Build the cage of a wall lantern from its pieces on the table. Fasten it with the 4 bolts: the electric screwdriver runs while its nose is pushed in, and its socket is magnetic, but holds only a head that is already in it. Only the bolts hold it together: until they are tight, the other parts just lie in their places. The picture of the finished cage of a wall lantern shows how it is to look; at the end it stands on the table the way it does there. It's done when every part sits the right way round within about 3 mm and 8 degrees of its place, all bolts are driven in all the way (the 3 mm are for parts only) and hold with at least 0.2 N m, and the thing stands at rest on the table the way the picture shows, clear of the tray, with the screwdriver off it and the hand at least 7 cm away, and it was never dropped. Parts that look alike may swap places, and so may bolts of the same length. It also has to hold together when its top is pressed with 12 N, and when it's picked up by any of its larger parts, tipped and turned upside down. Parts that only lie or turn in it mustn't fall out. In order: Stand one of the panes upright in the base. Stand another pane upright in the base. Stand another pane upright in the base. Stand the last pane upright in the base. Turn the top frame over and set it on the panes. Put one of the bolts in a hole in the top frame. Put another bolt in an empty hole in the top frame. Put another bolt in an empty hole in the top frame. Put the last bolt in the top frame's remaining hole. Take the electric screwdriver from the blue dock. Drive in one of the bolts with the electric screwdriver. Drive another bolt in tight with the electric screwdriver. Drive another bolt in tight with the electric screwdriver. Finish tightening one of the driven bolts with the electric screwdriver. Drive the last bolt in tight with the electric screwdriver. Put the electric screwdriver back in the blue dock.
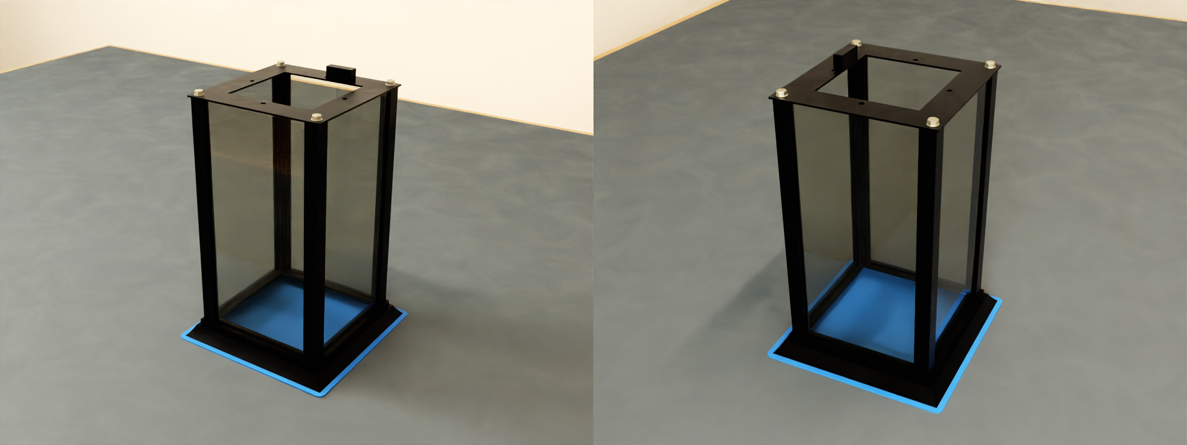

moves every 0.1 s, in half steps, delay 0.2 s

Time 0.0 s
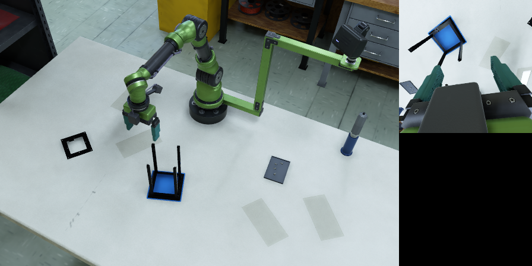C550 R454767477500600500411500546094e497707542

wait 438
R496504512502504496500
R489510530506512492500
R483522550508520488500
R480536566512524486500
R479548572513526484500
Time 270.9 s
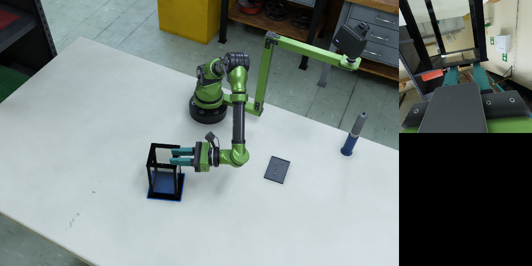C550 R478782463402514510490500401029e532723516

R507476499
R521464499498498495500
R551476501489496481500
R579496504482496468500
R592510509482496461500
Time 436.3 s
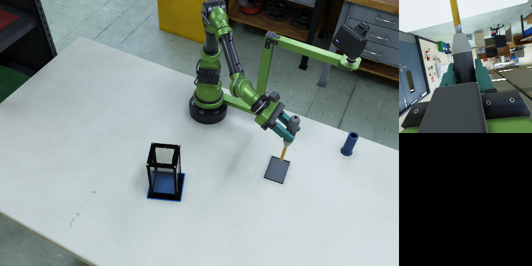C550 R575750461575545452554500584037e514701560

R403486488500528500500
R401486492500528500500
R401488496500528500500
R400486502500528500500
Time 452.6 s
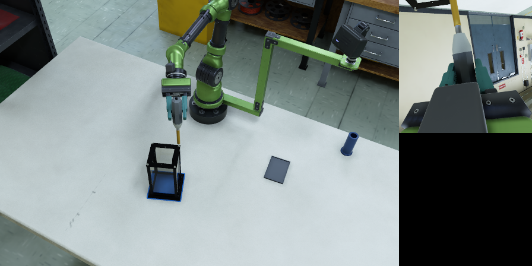C550 R484745473504543410600500505037e526705586

hold
hold
hold
hold
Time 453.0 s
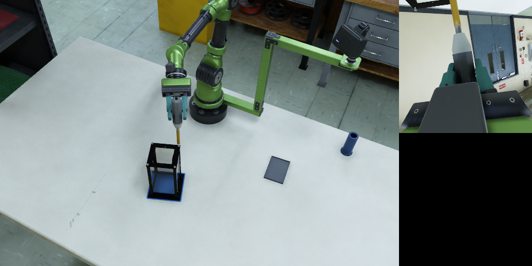C550 R484745473504543410600500505037e526705586

hold
hold
hold
hold
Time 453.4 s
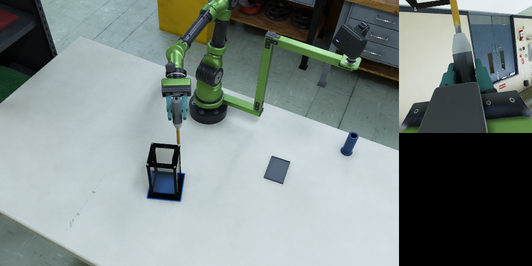C550 R484745473504543410600500505037e526705586

hold
hold
hold
hold
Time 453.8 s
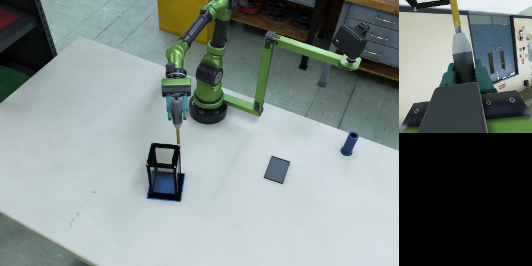C550 R484745473504543410600500505037e526705586

hold
hold
hold
hold
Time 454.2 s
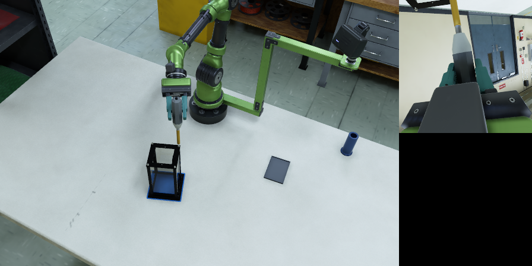C550 R484745473504543410600500505037e526705586

hold
hold
hold
hold
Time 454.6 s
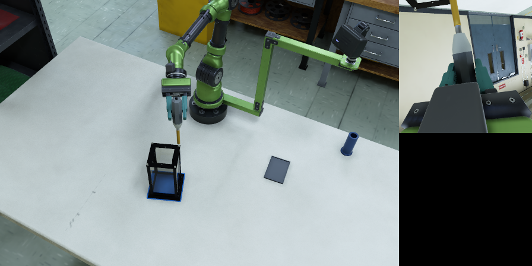C550 R484745473504543410600500505037e526705586

hold
hold
hold
R492494494
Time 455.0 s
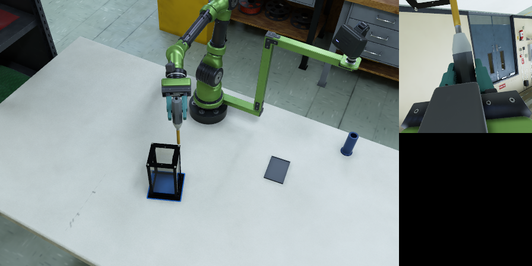C550 R484745473504543410600500505037e526705586

R480486483
R460488468
R443494453
R434496444
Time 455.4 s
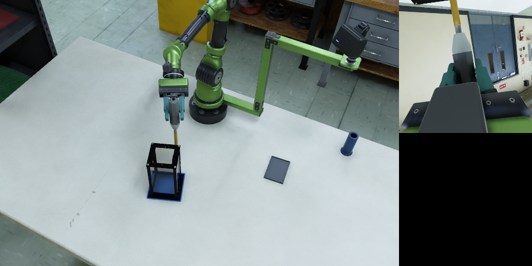C550 R481743470505543410600500505037e525704584

R431496442
R434496446
R440500451
R460508468
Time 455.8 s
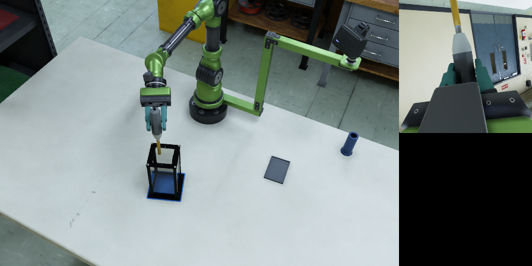C550 R466743458505543410600500505037e514701569

R481514488
R493512496
R498510499
hold
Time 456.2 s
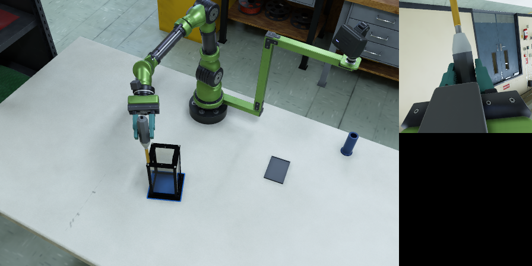C550 R459745452504543410600500505037e507702560

R502502501
hold
R500498500
hold
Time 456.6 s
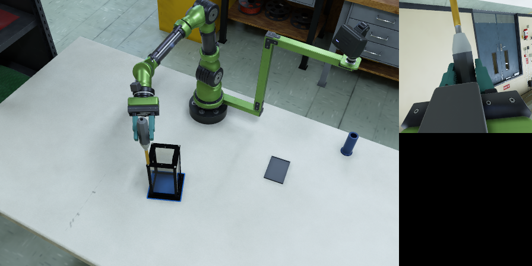C550 R459746452504543410600500505037e507702560

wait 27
R499500502
R499502502
R499504502
R498504499
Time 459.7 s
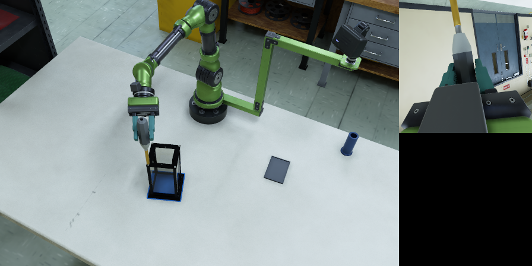C550 R459746452504543410600500505037e507702560

R498502499
R499502502
R501502503
R500502500
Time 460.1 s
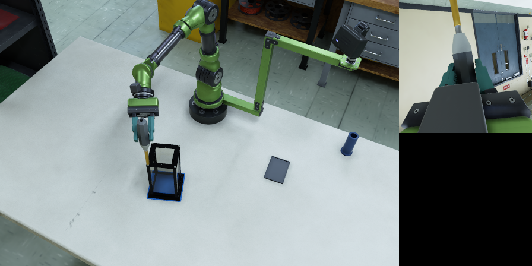C550 R458747452504543410600500505037e506702559

R500504500
R500504500
R500502500
hold
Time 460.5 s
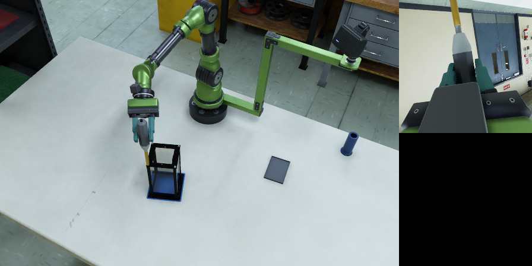C550 R458748452504542410600500505037e506702559

R500504500
R500506500
R500508500
R500508500
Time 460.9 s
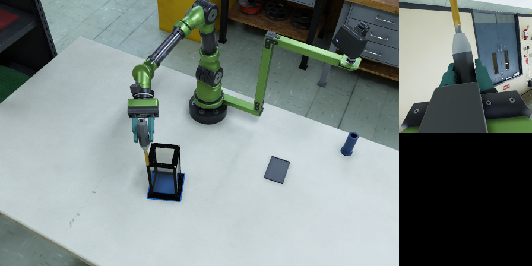C550 R458748452504542410600500505037e506702559

R500508500
R500508500
R500510500
hold
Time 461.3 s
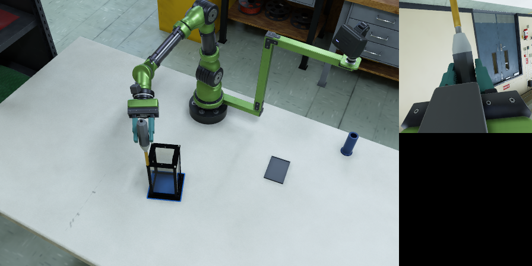C550 R458748452504542409600500505037e506702559

hold
hold
hold
hold
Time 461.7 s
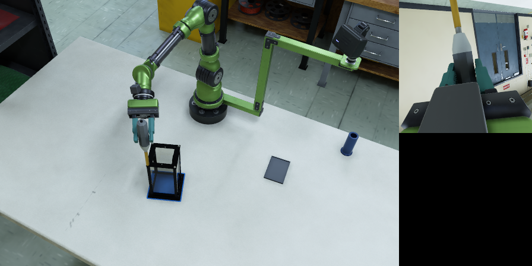C550 R458749452504542409600500505037e506702559

R500508500
hold
hold
hold
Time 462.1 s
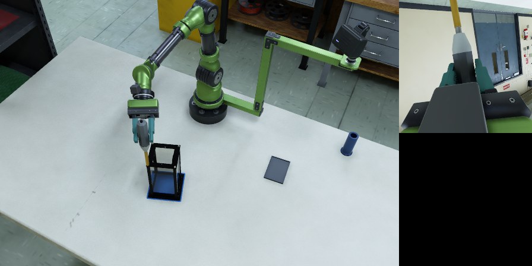C550 R458749452504542409600500505037e506702559

hold
hold
hold
R500508500
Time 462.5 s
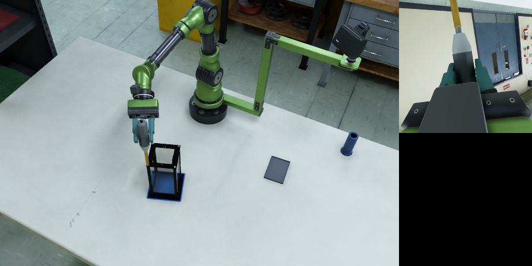C550 R458749452504542409600500505037e506702559

R500510500
hold
hold
hold
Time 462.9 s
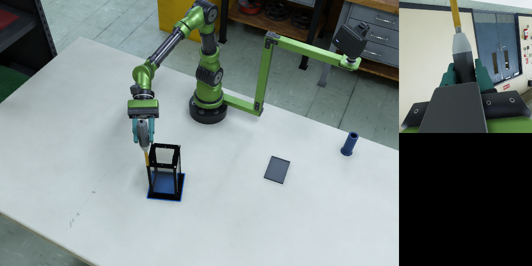C550 R458749452504542409600500505037e506702559

R500510500
hold
hold
R501510498
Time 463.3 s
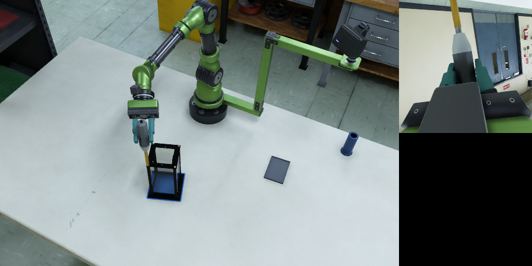C550 R458749452504542409600500505037e506702559

hold
R501508498
hold
hold
